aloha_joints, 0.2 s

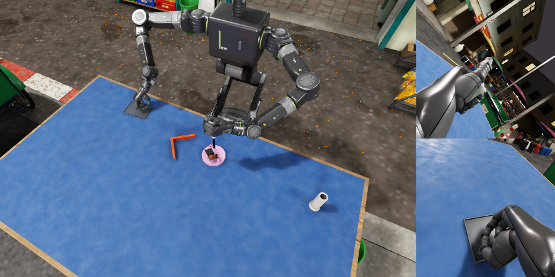R joints 89 74 -119 111 25 -41 114, 476 -368 13, 19 29 -94, 84 -54 0, 0, tips 18 39 106, 19 52 107, 7 45 63, -10 43 56, -22 42 51. L joints 92 44 -111 81 54 44 128, 584 85 302, -18 -96 19, -98 16 -11, 0, tips 66 -95 79, 21 -44 84, 5 -35 76, -11 -32 71, -29 -43 73. Torso joints 252. Base. Camera 1176 413 1065, -52 -27 -81, -45 89 -1
[1.610, 0.769, -1.937, 1.408, 0.934, 0.765, 2.231, 0.00, 0.066, -0.095, 0.079, 0.021, -0.044, 0.084, 0.005, -0.035, 0.076, -0.011, -0.032, 0.071, -0.029, -0.043, 0.073, 1.558, 1.297, -2.072, 1.938, 0.443, -0.723, 1.996, 0.00, 0.018, 0.039, 0.106, 0.019, 0.052, 0.107, 0.007, 0.045, 0.063, -0.010, 0.043, 0.056, -0.022, 0.042, 0.051, 0.252, 0.000, 0.000, 0.000]

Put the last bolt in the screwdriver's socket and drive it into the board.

[1.575, 0.780, -1.888, 1.462, 0.998, 0.711, 2.159, 0.00, 0.064, -0.096, 0.080, 0.021, -0.044, 0.079, 0.005, -0.037, 0.070, -0.011, -0.034, 0.066, -0.029, -0.043, 0.071, 1.587, 1.319, -2.067, 1.958, 0.493, -0.703, 1.942, 0.00, 0.019, 0.044, 0.103, 0.020, 0.046, 0.104, 0.007, 0.045, 0.063, -0.010, 0.042, 0.056, -0.021, 0.041, 0.052, 0.252, 0.000, 0.000, 0.000]
